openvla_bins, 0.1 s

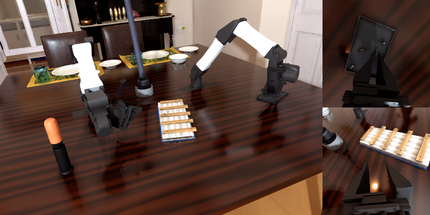R -102 -3 984, 68 13 73, 66 33 -67, 45. L 576 -72 1170, 30 67 68, 77 24 -59, 13. Camera 542, -7 -88 -46

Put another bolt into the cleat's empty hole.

128 128 128 128 128 128 152 128 129 129 128 128 128 45
